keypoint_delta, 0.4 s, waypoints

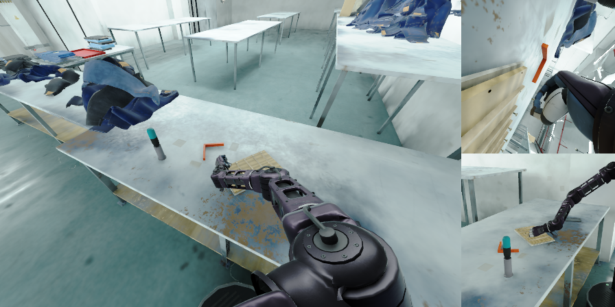R -12 634 577, 62 42 66, -74 5 67, 0, tips 15 33 90, 16 43 92, 5 36 60, -8 34 54, -18 33 49. Base. Head -34 44. Camera 693, 0 70 71, 100 0 0

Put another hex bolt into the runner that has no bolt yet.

R496523498502493502502493502t500501499i500499499m500500500r500500500l500500500 B500500500
